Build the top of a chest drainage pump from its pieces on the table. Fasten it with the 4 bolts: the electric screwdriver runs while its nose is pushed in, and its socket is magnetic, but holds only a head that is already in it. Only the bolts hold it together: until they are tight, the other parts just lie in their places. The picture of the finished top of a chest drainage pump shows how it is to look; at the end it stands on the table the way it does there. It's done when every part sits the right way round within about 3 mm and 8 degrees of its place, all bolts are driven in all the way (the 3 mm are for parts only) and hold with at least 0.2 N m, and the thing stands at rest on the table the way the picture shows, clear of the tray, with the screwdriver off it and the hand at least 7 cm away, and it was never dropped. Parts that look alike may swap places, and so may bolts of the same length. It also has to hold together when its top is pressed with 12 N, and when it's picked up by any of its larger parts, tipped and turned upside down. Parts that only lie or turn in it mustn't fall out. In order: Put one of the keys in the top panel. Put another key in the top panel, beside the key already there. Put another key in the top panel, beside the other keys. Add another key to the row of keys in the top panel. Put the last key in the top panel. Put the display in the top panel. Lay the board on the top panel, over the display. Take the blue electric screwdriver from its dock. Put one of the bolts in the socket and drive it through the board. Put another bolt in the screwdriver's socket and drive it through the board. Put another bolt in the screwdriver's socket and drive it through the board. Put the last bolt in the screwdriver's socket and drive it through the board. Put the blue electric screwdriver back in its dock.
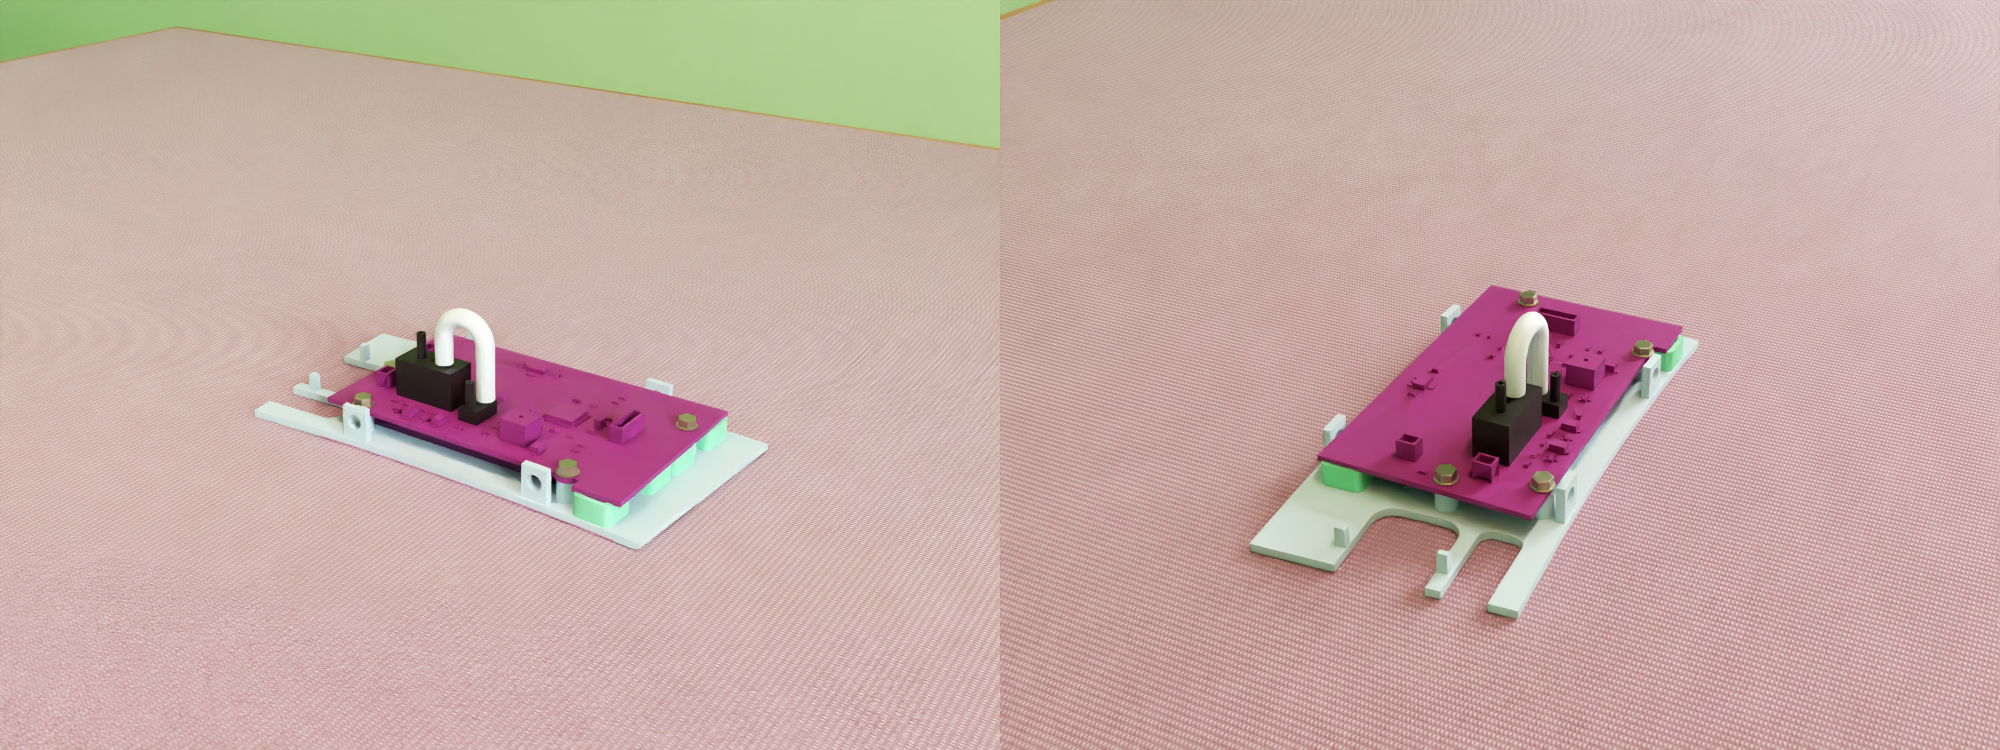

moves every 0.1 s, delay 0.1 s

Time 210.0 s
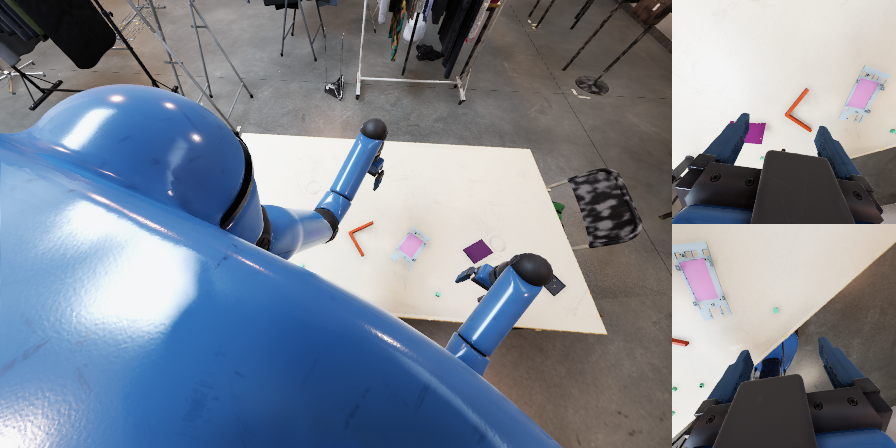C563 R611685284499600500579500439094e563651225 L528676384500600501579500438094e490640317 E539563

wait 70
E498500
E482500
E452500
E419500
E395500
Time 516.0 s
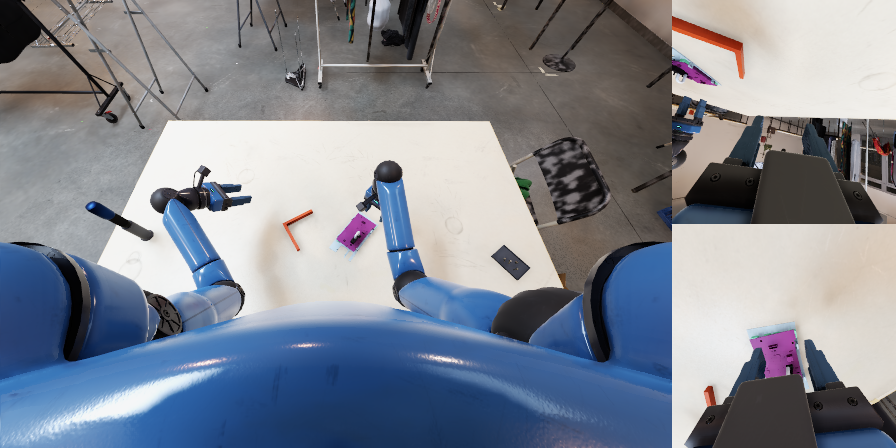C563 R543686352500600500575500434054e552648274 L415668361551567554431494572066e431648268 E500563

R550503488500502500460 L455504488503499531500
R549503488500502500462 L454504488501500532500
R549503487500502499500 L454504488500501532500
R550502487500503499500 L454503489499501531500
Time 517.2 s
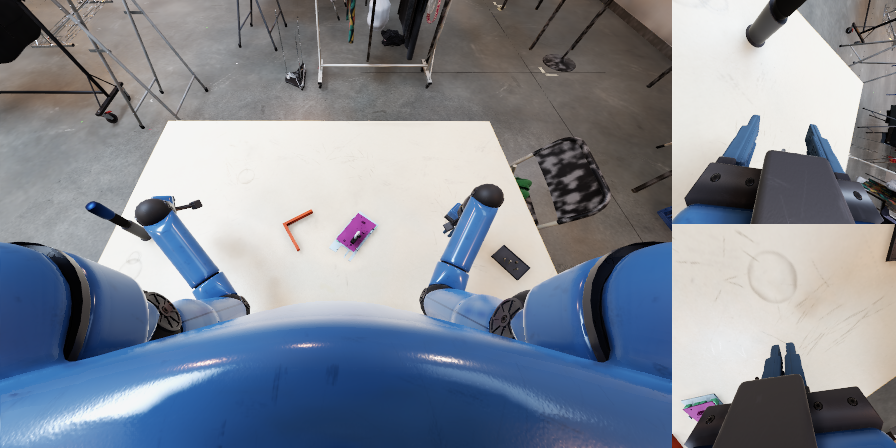C563 R610690334499600500568501426008e569649268 L354669344445571544501448585066e435650260 E500563

R550502488500503499500 L457498487488505529500
R550503489 L458498487486505528500
R551504489500502500500 L460498488485505527500
R550503488500503500500 L462498490485504526500
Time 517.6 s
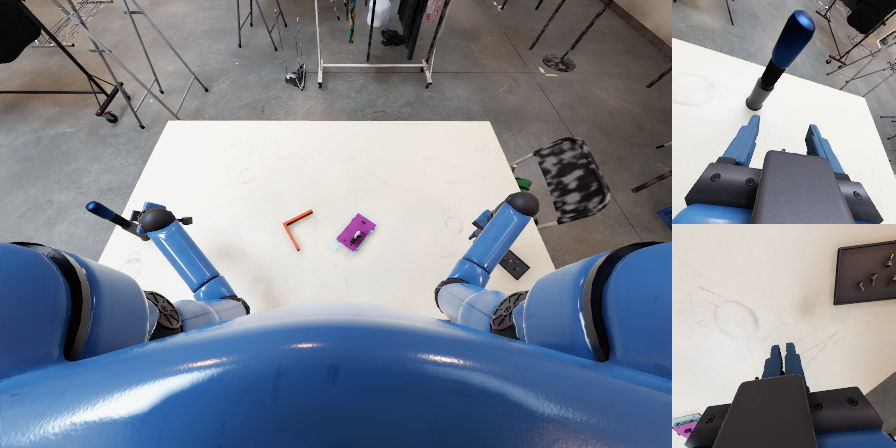C563 R633691329498600500565501424008e579646272 L336668338422551536525473593066e435650260 E500563

R549502488500503499500 L463498492485504523500
R549501487500502499500 L467499495488503518500
R550502486500502499500 L472503499492502512500
R549502487500503499500 L480504502496501506500
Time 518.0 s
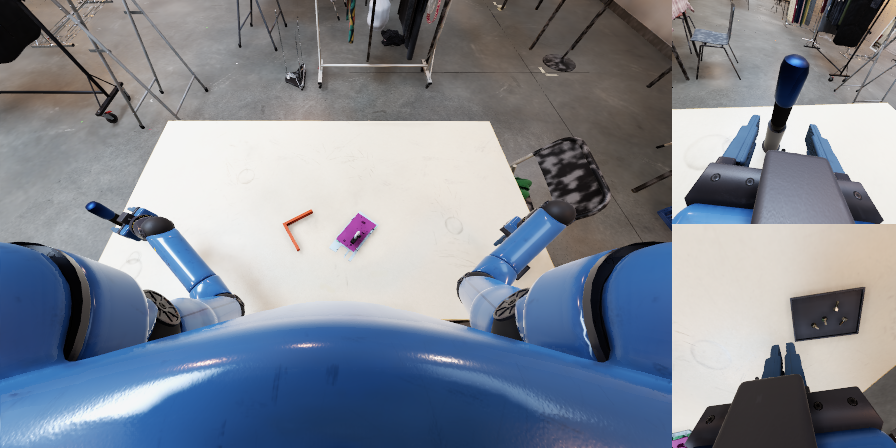C563 R655692324499600500562501422008e592640275 L321668336412534532534498594066e430649262 E500563

R545502488 L488504502
R537501490500502499500 L494502502
R525500493
R513499497
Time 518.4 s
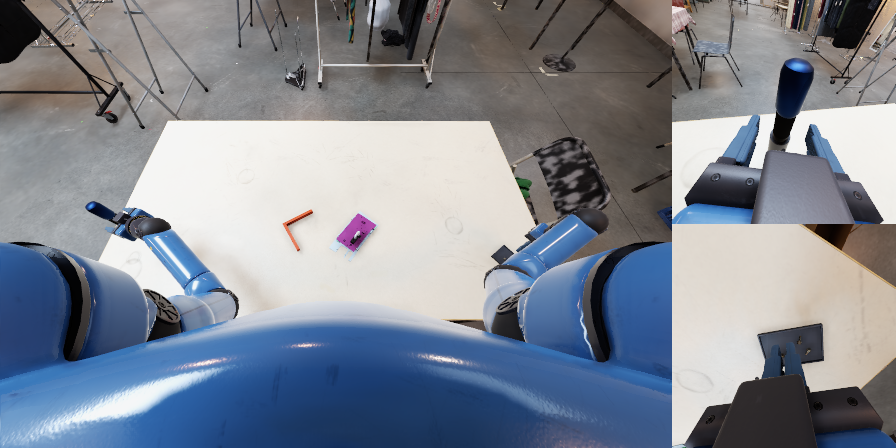C563 R671693319499600500560501420008e604633276 L317669336411533532534500594066e428648264 E500563

R505499499
hold
hold
hold
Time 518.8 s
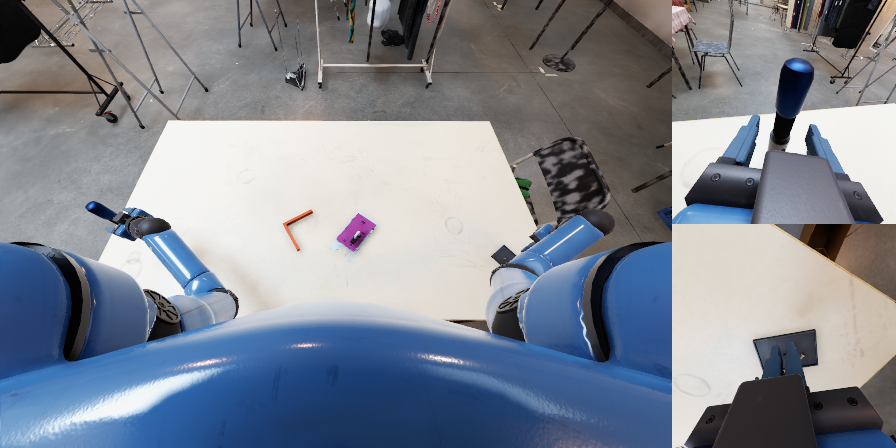C563 R672693319499600500560501420008e605632277 L317669336411533532534500594066e428648264 E500563

hold
L500500500
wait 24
L498501501
L494502503
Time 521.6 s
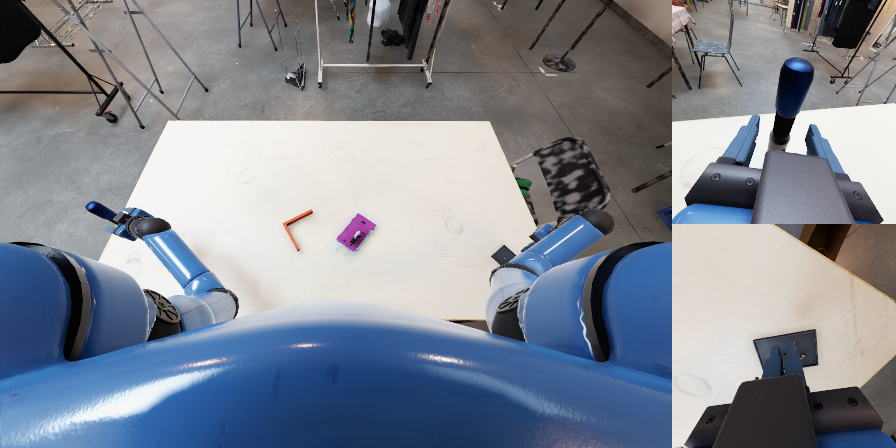C563 R672693319499600500560501420008e605632277 L317669336411533532534500594066e427648264 E500563

L488504505
L483507507
L480508507
L480508507
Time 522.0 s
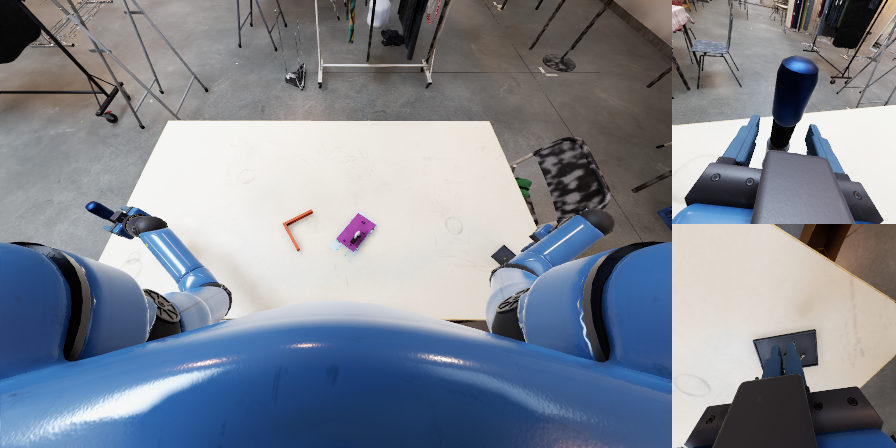C563 R672693319499600500560501420008e605632277 L310672339411533532534500594066e422646268 E500563

L484506506
L489504504
L495502502
hold
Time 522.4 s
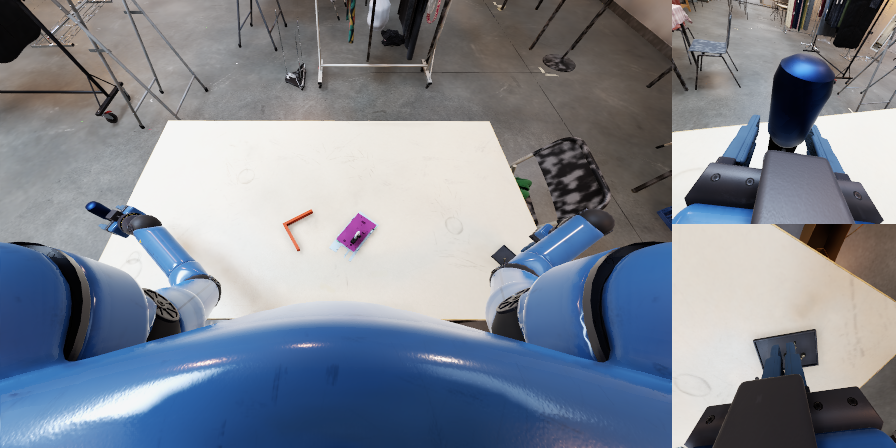C563 R672693319500600500560501420008e605632277 L305674341411533532534500594066e417643272 E500563

L500499500
L500499500500500500460
L499500500500500500460
L500500500500500500460
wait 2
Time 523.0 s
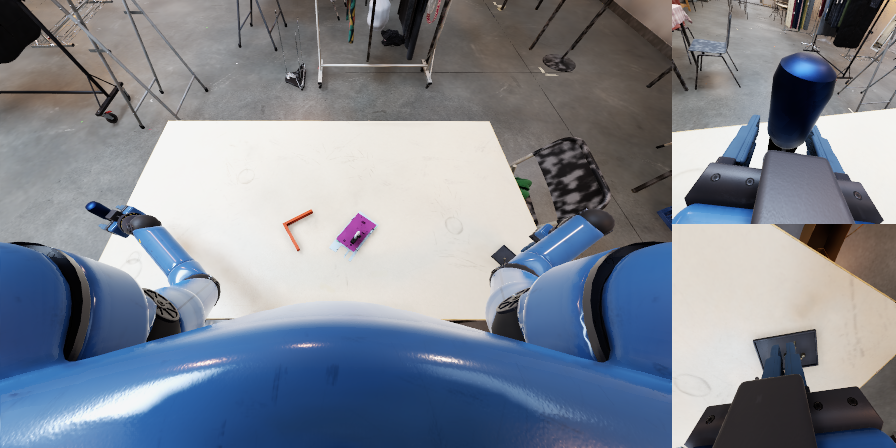C563 R672693319500600500560501420008e605632277 L305674341411533532534500594055e417643272 E500563

L500500500500500500460
L500500500500500500460
hold
hold
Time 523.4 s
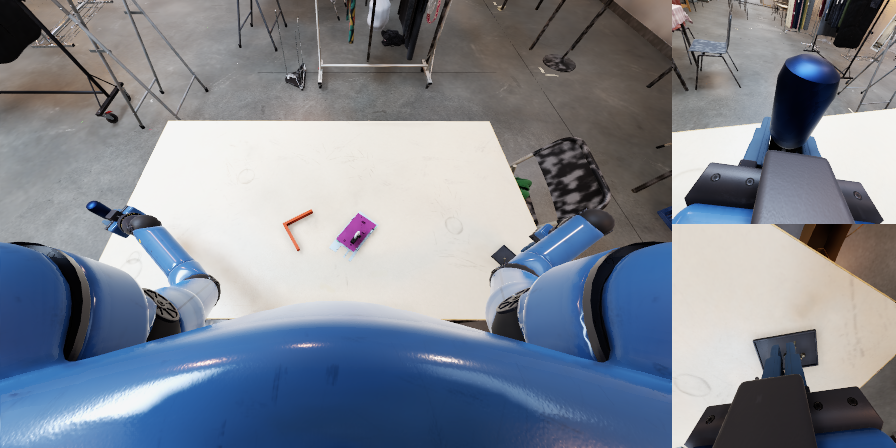C563 R672693319499600500560501420008e605632277 L305674341411533532534500594036e417643272 E500563

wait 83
R500500500500501500500 L500499501
R500502499500503498500 L500497500
R501505497502506496500 L500492500
R502509495504511492500 L501484500
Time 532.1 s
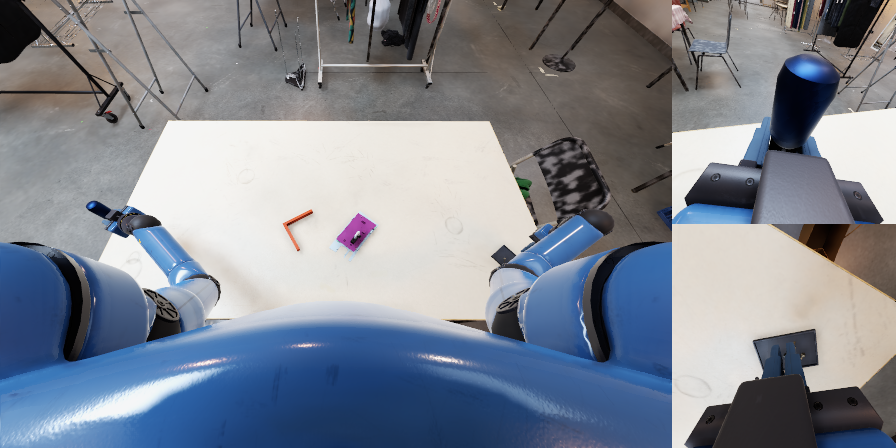C563 R672693319502600501557500418008e603634275 L305674341411534532534500594036e417643271 E500563

R504512492505515489500 L501477500
R504514492506516488500 L501473499
R504514492506514489500 L500472499
R502513494504510492500 L499473499
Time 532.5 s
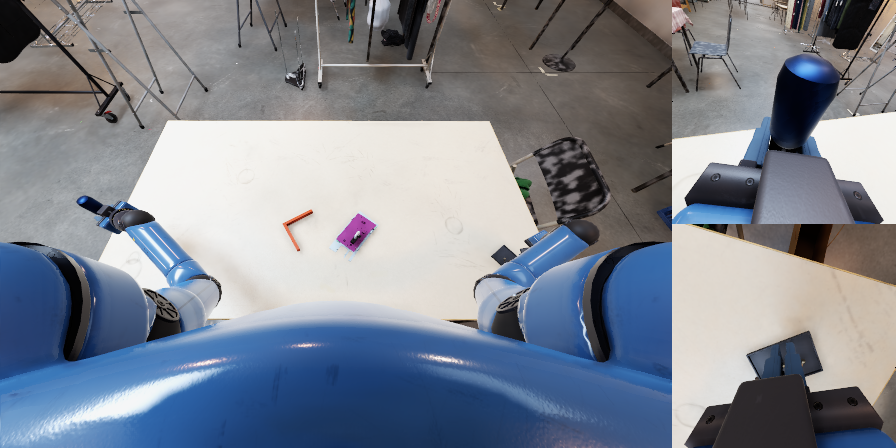C563 R674699316518598507538499407008e594641270 L305664341411533532534500594036e418644271 E500563

R501512497503507495500 L499473499
R501510499502503497500 L500473500
R501508499 L501473500
R501505500500500500500 L501474500
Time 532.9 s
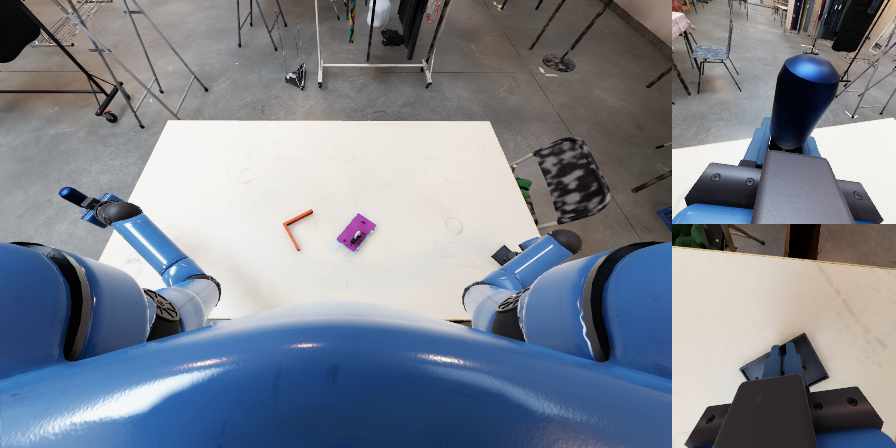C563 R674704314526596508530500404008e591643268 L305653341411533532534500594036e417643272 E500563

R500503500 L501477500
R500502500 L500484500
L500490500
L500495500
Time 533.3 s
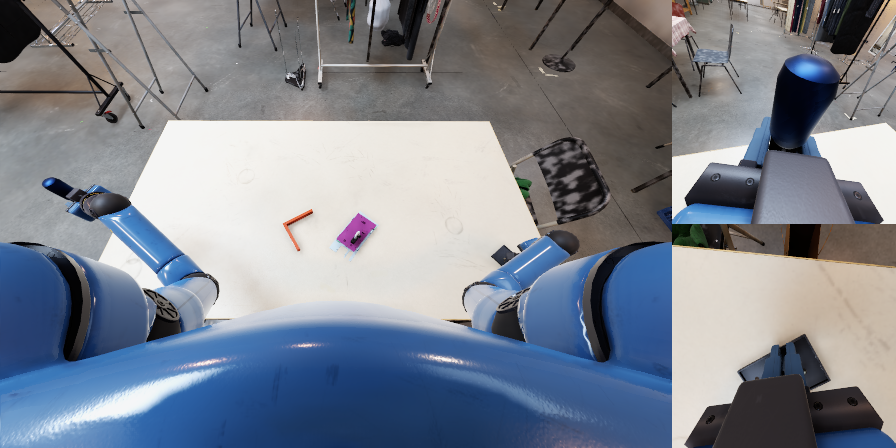C563 R675704315526596508529500404008e592642268 L305645341411533532534500594036e416642273 E500563

hold
L501498500
hold
hold
R500502500500500500497
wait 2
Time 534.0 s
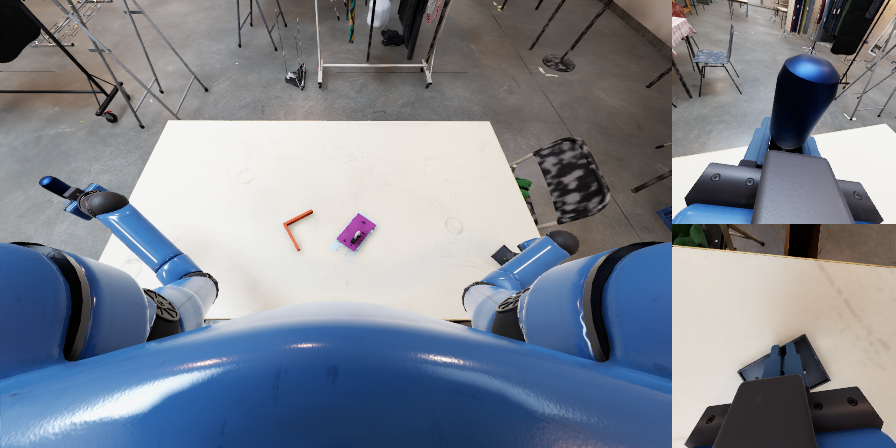C563 R675704315526596508529500404008e592643268 L305644341411533532534500594036e416642273 E500563

hold
R500502500500500501497
hold
hold
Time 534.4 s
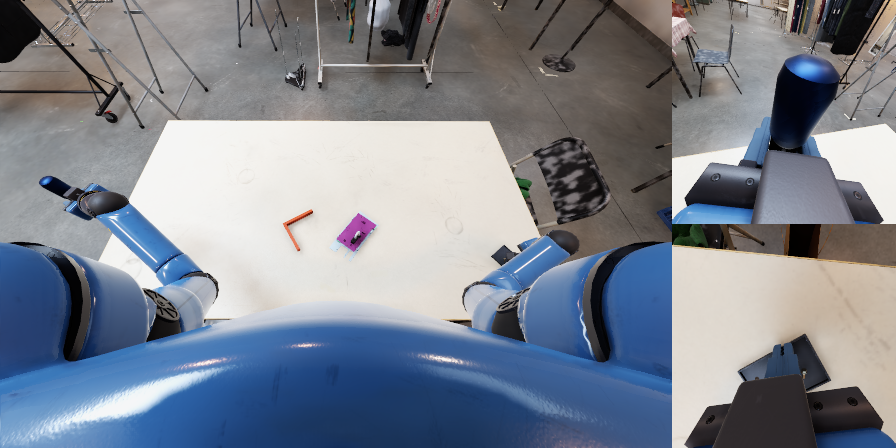C563 R675704315526596508529501404002e592642268 L305644341411533532534500594036e416642273 E500563

R500502499500500500504
hold
hold
hold
hold
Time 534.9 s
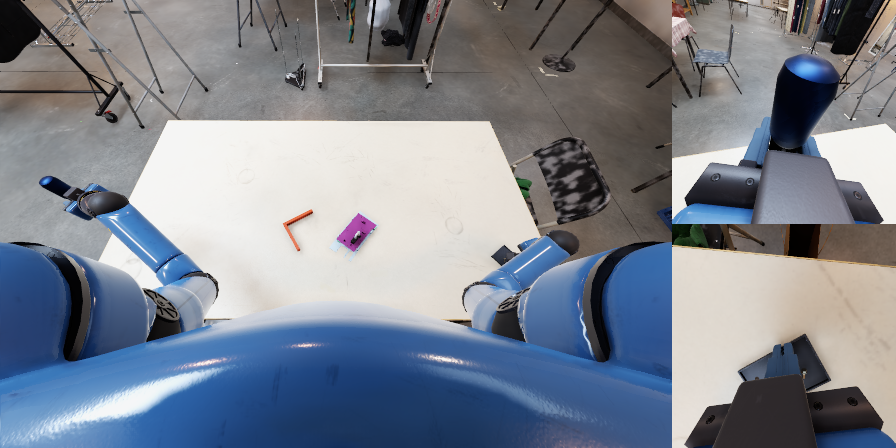C563 R675704315526596509529501404003e592642268 L305644341411533532534500594036e416642273 E500563

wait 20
R500499499 L507498500500502500500
R500495499 L514498502500503500500
R496489502501500501500 L526499503500505500500
R490485506503501502500 L538499504500508500500
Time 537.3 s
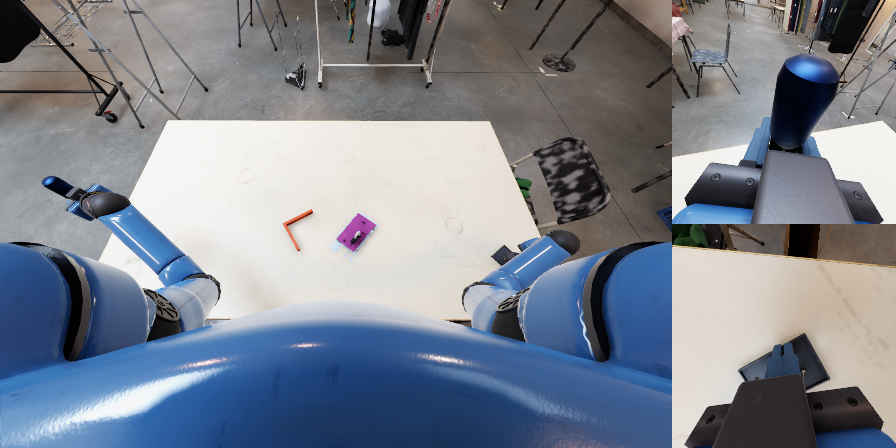C563 R674703314526596508529501404003e591643268 L309644342412533535537500593036e420644270 E500563

R478487511506503505500 L547498506500510500500
R465491516509504508500 L551497507500511500500
R455495520510504511500 L553498508500511500500
R450496522511505512500 L553499509500511500500
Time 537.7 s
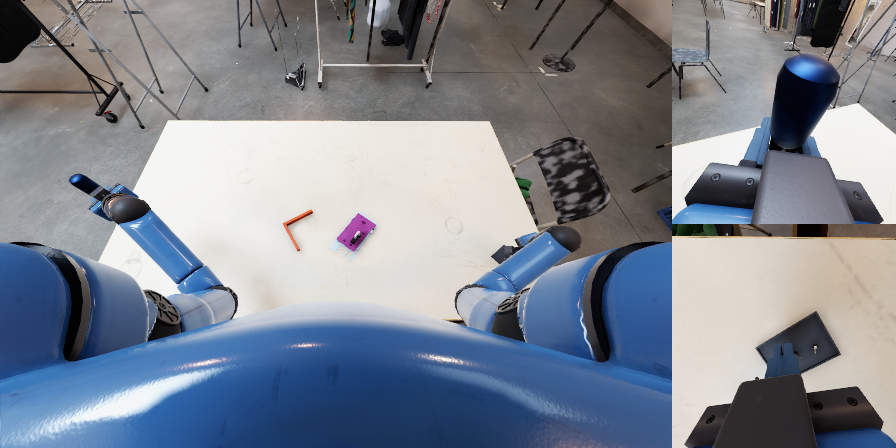C563 R662698320518597518524513404003e584646265 L330643344419533548551500586036e432650262 E500563

R448497522511506514500 L553500510500512500500
R447498522510506515500 L554501510501512500500
R447498521509506515500 L554501509501511500500
R447497521508505516500 L554500509500511500500
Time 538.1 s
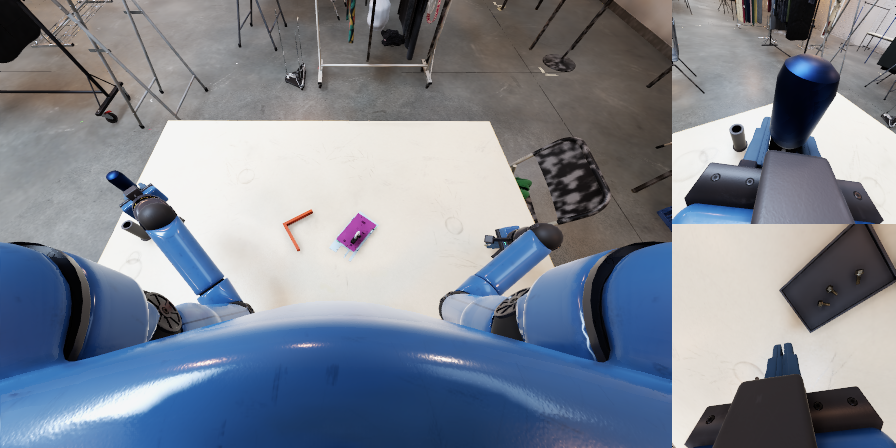C563 R636696331498595533508533406003e575649262 L357644349429533562566500575036e442652253 E500563

R448497522507505517500 L555500510500512500500
R449498523506505518500 L555500511500512500500
R448498523505505518500 L554501509500512500500
R447498523504505518500 L554501508500511499500
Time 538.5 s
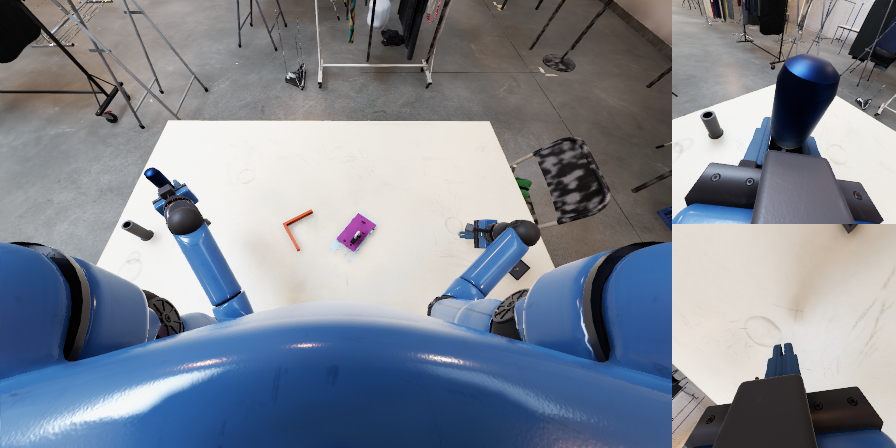C563 R616695340480589541494540409003e569650260 L378644353439533572577501564036e449653244 E500563

R448498522502505518500 L555500508500511499500
R448497521501504519500 L556499507500512500500
R449496521500504520500 L556499506500512500500
R449495521499504520500 L555498506500512499500
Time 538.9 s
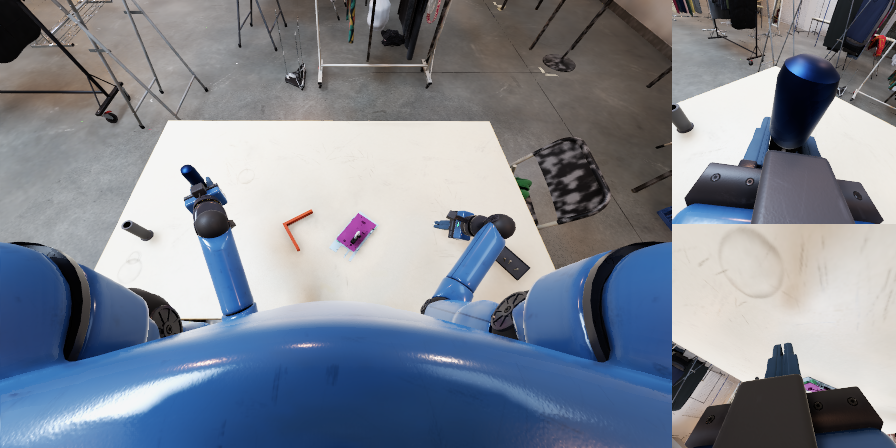C563 R592694349459580544476538410003e566651260 L402644357452533581586500550036e450652236 E500563

R449494519498503520500 L555499507500512499500
R450495517497503520500 L554500508500512500500
R450496518496503520500 L555499508500512500500
R448496520495502520500 L556499508500512500500
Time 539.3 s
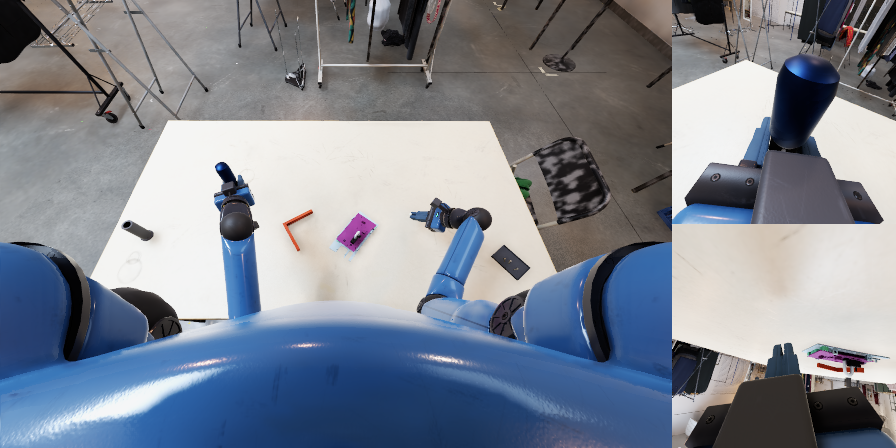C563 R570692357440567544462524411003e565651263 L426644360467533588594500535036e448652234 E500563

R449495520494501518500 L556500508500512500500
R453495518494501517500 L555501508500511499500
R464496513495501513500 L555500507500511499500
R478497509496500509500 L557499506500512500500
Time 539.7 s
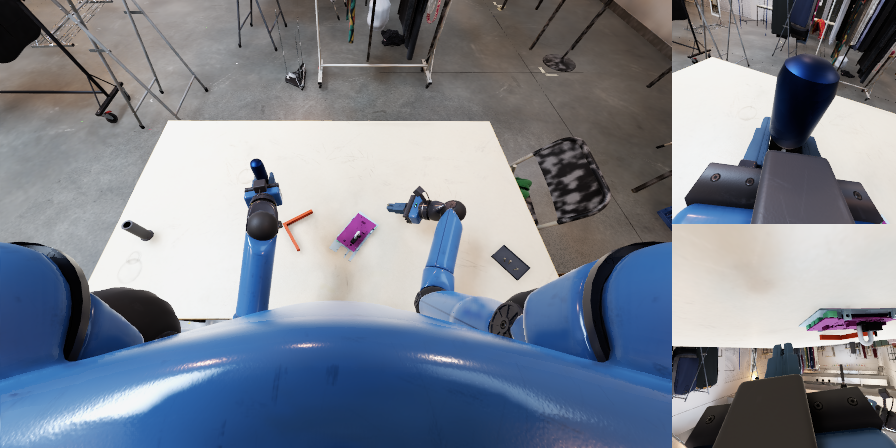C563 R548690365425553539457505410003e564650268 L450644364483533593598500518036e446652236 E500563

R490498504 L557499506500512500500
R497499501 L555499506500512499500
L555500506500512499500
L555500505500512500500
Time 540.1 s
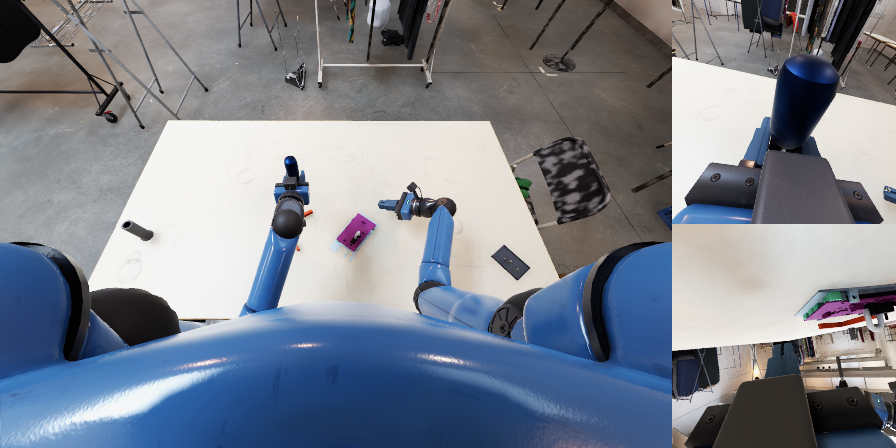C563 R544690367422550538457500410003e564649270 L474644367499533594600500501036e447652243 E500563

L555499505500512500500
L556498506500512500500
L557498506500512500500
L557498506500511499500
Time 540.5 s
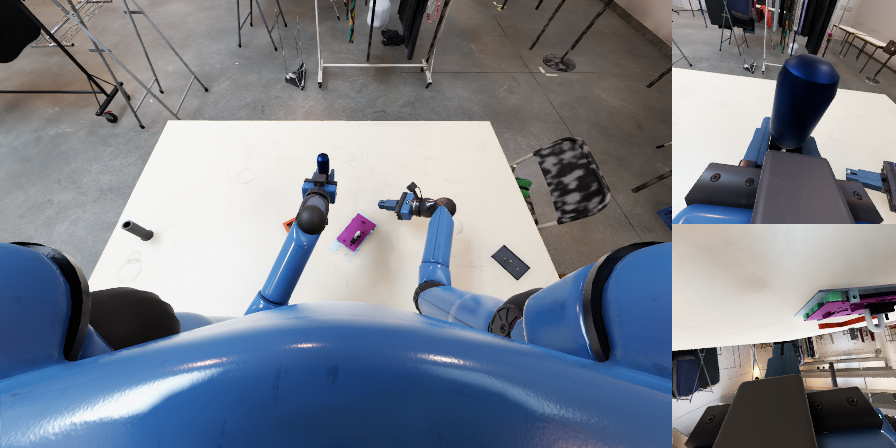C563 R544690367422550538457500410003e564649270 L502644370517533593598500481036e452652252 E500563

L556499506500511499500
L555500505500512500500
L556500504500512500500
L556500504500512500500
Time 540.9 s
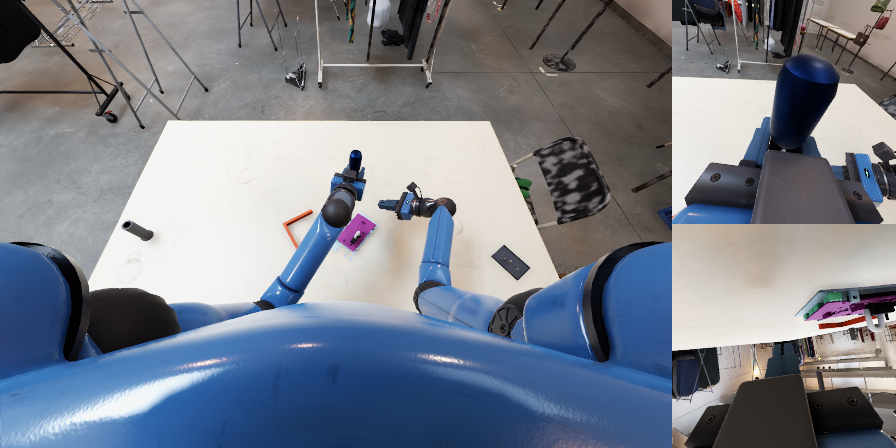C563 R544690367422550538457500410003e564649270 L523644372531533589594500467036e460650261 E500563

L552501504500511500500
L545502503500510499500
L532504502500507499500
L519507501500504500500
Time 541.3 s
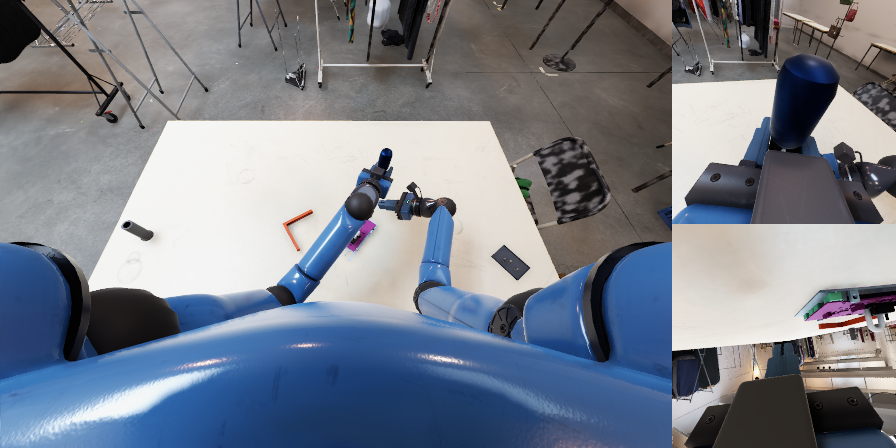C563 R544690367422550538457500410003e563649269 L544646374544533583588500453036e468647268 E500563

L509508500
L502505499
hold
L499500499
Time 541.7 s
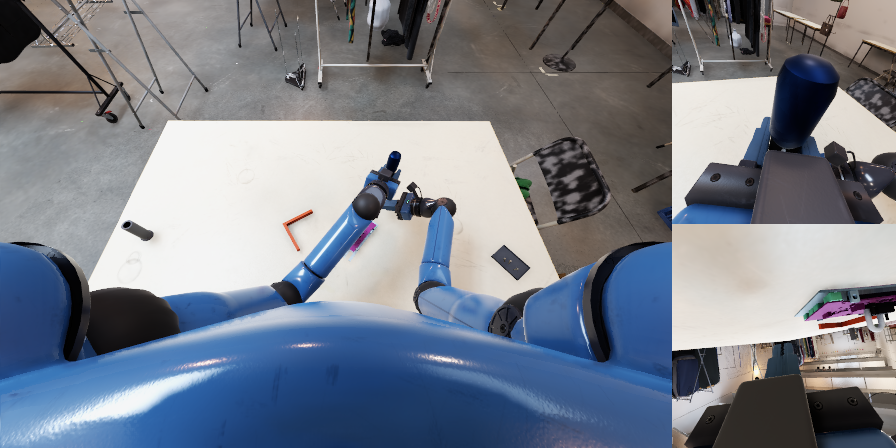C563 R544690367422550538457500410003e564649270 L548649374546533582587500451036e468647268 E500563

hold
hold
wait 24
L500500499
L499504499
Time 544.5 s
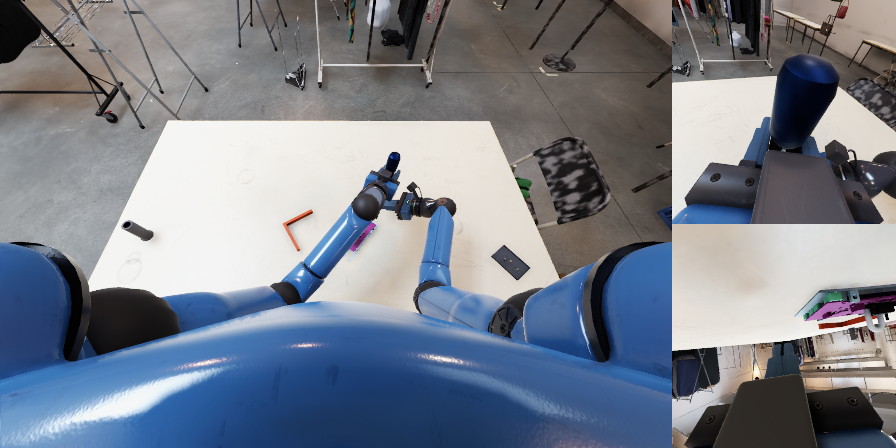C563 R544690367422550538457500410003e564649270 L547650374546533582587500451036e468647268 E500563

L499507499
L500507500
R500499500 L501505500
L500503500
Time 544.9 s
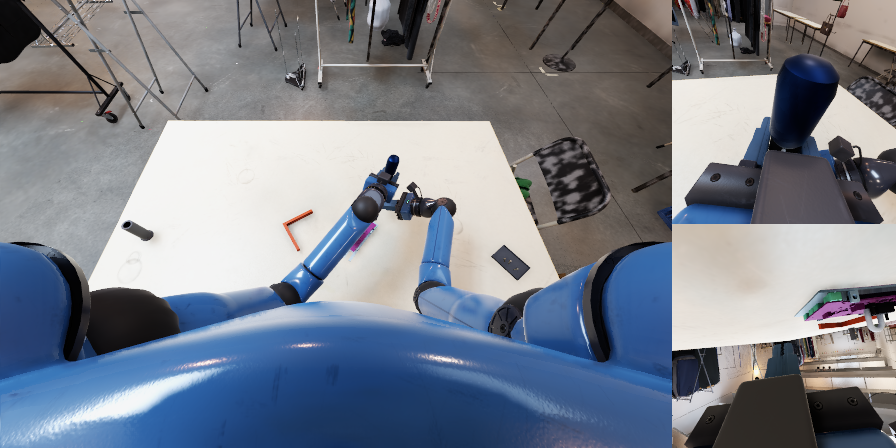C563 R544690367422550538457500410003e564649270 L548653374546533582587500451036e468647268 E500563

L498501500
L497500499
L497500498
L498500497
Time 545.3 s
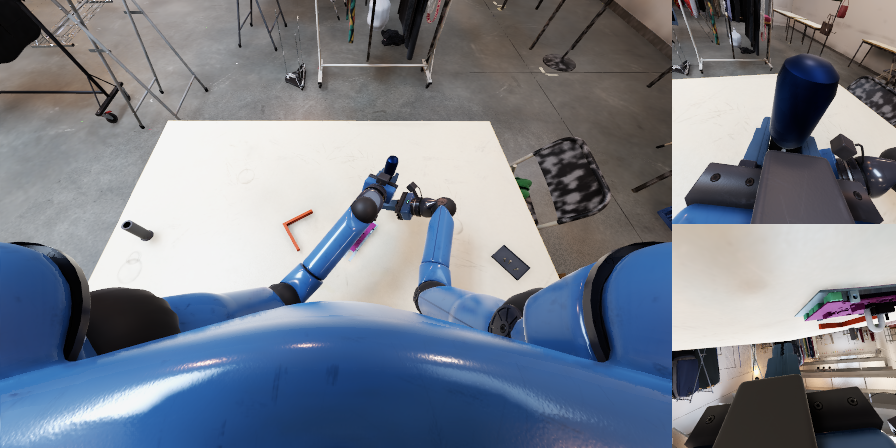C563 R544690367422550538457500410003e564649270 L547653374546533582587500451036e467648267 E500563

L500500497
L502500498
L503499499
L502498500
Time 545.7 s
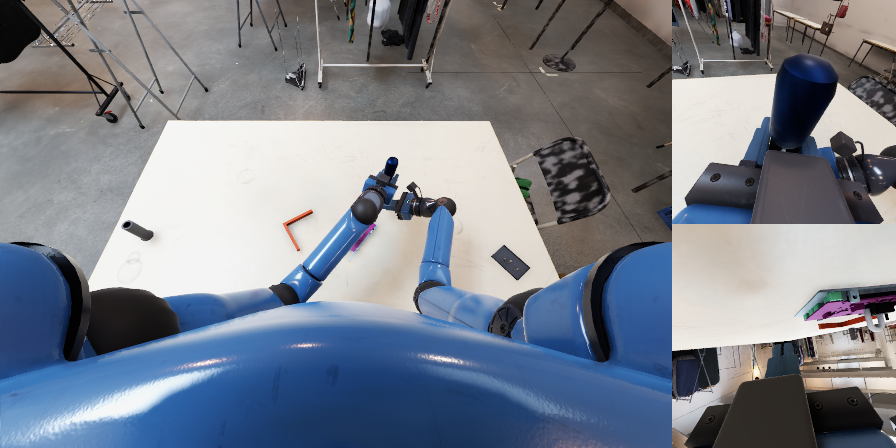C563 R544689367422550538457500410003e564649270 L547654374546533583587501451036e467648267 E500563

L501497501499500499500
R499500499 L499498502
L498497501
R499500499500500500500 L498497499
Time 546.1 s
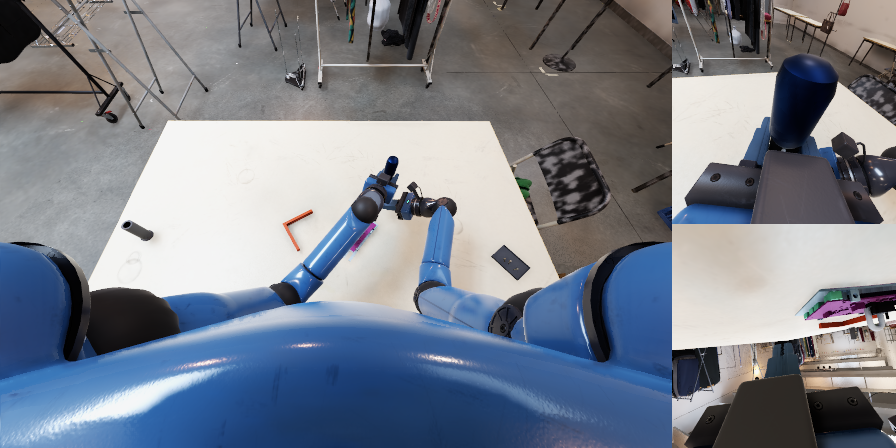C563 R544689367422549538457500410003e564649269 L547654374546534582587499451036e468648268 E500563

L498498498
L499499498
L500499498
L501499498
